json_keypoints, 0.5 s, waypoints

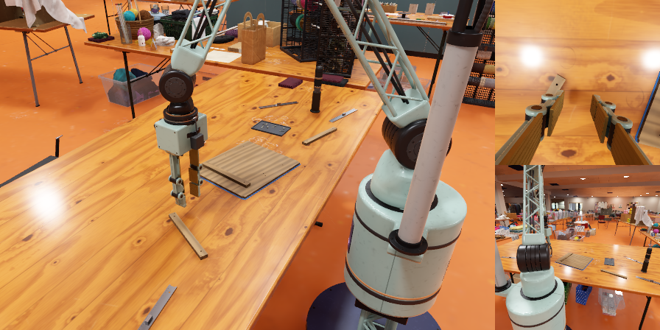R 583 266 75, 1 -2 -100, -12 -99 2, 50. Base. Camera -5 1043 728, 39 -77 -50, -89 -46 1
{"arm": {"points": [582.2, 268.2, 195.0, 587.1, 300.6, 74.3, 578.9, 231.2, 75.6]}, "base": [0.0, 0.0, 0.000]}

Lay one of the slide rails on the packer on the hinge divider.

{"arm": {"points": [530.0, 449.6, 221.5, 531.0, 484.9, 101.6, 531.3, 415.0, 101.4]}, "base": [0.0, 0.2, 0.000]}
